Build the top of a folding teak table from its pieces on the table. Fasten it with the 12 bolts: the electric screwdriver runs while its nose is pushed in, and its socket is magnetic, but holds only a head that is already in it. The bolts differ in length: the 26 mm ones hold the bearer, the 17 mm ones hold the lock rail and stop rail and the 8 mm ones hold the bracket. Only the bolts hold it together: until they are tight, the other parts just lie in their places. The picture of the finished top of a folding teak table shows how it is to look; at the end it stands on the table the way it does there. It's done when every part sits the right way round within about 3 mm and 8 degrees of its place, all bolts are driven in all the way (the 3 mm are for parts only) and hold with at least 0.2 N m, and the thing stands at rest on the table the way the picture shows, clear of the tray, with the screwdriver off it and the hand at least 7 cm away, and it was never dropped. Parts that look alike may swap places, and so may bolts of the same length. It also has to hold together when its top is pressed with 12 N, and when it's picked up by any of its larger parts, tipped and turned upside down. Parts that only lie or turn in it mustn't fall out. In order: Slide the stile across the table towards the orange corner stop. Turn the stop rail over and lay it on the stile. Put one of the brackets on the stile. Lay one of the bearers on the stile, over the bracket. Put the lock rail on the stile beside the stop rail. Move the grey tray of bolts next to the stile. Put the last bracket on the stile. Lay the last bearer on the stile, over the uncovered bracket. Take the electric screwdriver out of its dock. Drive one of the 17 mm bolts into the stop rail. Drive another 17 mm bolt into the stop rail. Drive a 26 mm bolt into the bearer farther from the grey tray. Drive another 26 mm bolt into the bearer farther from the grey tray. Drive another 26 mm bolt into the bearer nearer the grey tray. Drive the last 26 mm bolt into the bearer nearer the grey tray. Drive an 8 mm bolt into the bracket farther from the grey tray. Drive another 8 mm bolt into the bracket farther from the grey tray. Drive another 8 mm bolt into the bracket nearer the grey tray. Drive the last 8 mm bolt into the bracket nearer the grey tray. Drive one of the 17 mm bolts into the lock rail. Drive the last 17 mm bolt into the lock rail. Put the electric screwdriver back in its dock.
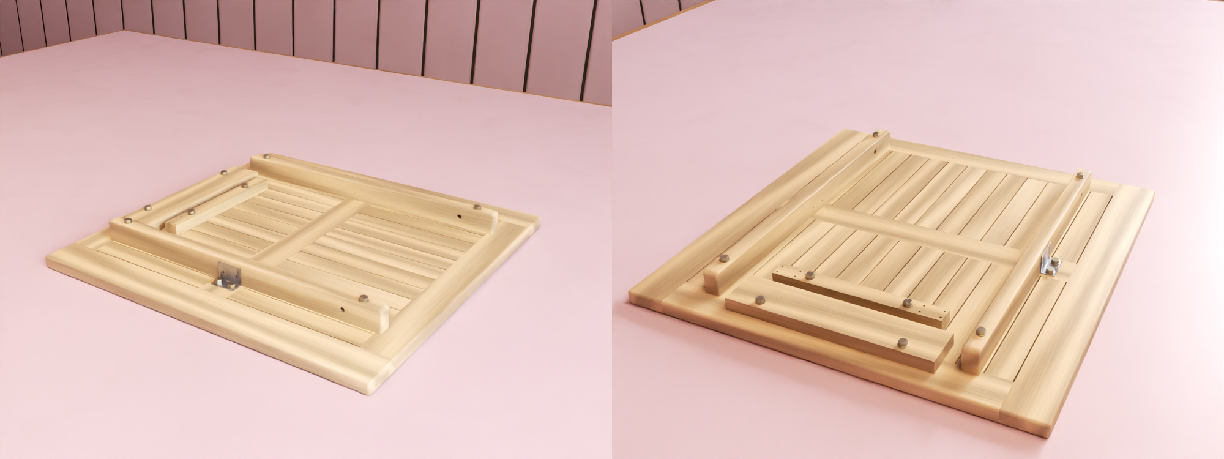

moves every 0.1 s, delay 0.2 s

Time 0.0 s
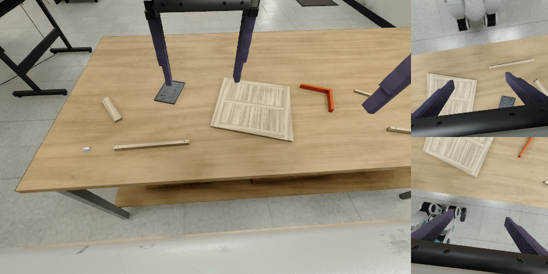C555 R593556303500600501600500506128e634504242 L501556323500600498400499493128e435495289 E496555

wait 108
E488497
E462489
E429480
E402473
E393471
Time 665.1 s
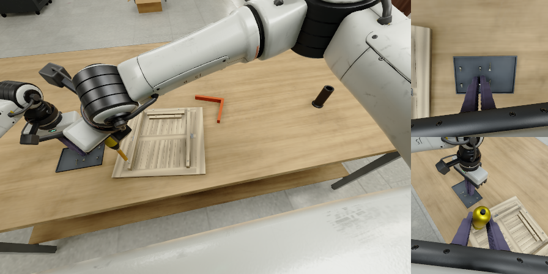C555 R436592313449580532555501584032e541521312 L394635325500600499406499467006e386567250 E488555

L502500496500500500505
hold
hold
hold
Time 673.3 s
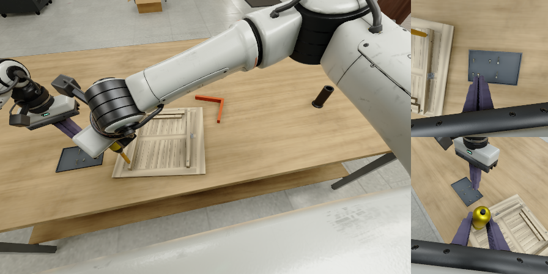C554 R437596313449580532555501584032e541524312 L401623330512599498410510457002e388564256 E488555

R501501499 L537497507492479483500
R501503500 L537497507491479483500
R501505501 L536498507490480483500
L536498506488481483500
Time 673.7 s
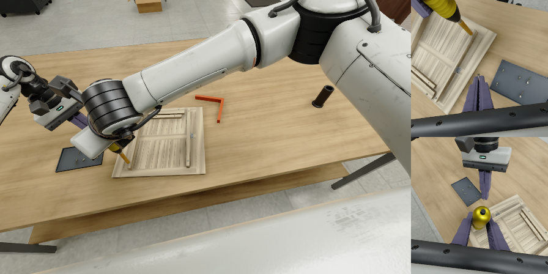C554 R437596312449579533555501584032e541524312 L417622334537593496433524430002e393567260 E488555

L536497507487482483500
R501504501 L537497507486482484500
L536497507485483484500
L534497507484485484500
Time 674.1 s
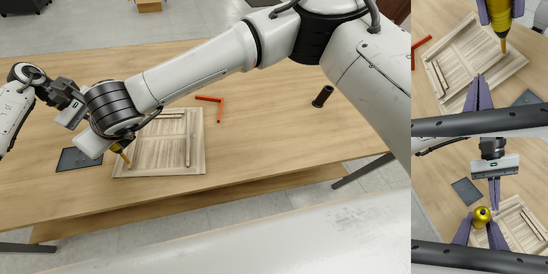C554 R437596312449579533555501584032e541524312 L431621336558581495459523412002e399570264 E488555

R500504500 L530499506485487485500
R500504500 L522505505489490489500
L513513503493494494500
L505519502
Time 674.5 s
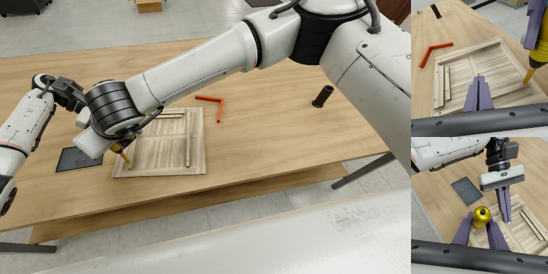C554 R437597313449579533555501584032e541524312 L448619339579561494489505401002e407572268 E488555

R500504500 L501521502
L500518502
L500512501
L500508501
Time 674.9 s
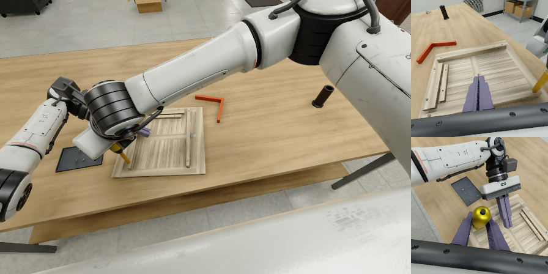C554 R437597313449579533555501584032e541524312 L451625340582556495494500400002e411573271 E488555

L500506501500500500500
R500504501 L500504501
L500504500
hold
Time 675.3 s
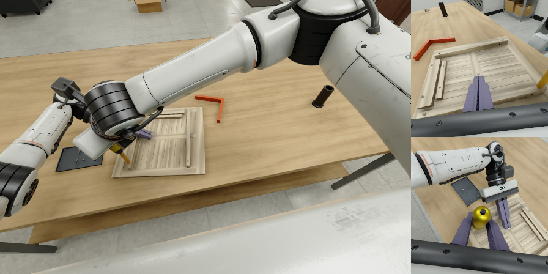C554 R437597313449579533555501584032e541524312 L452630341582557495494500400002e413572273 E488555

hold
hold
hold
hold
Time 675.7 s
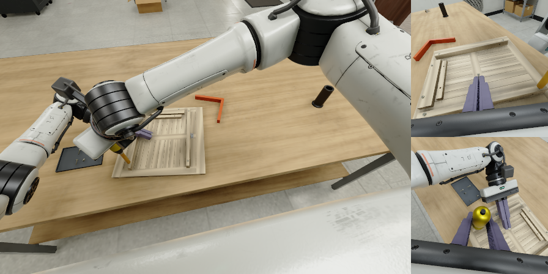C554 R437597313449579533555501584032e541524313 L452630341583556495494500400002e414572273 E488555

hold
hold
hold
hold
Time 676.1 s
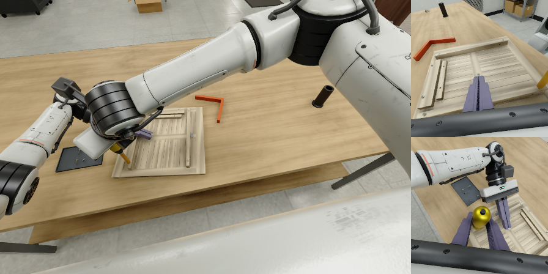C554 R437597313449579533555501584032e541524313 L452630341583556495494500400002e414572273 E488555

hold
hold
hold
hold
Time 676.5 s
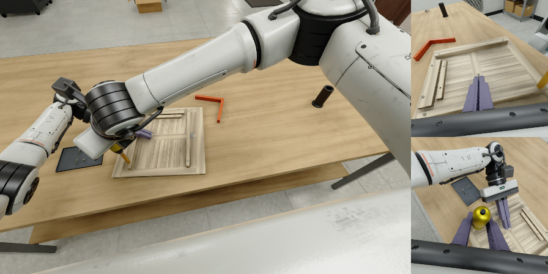C554 R437597313449579533555501584032e541524313 L452630341583556495494500400002e414572273 E488555

hold
hold
hold
hold
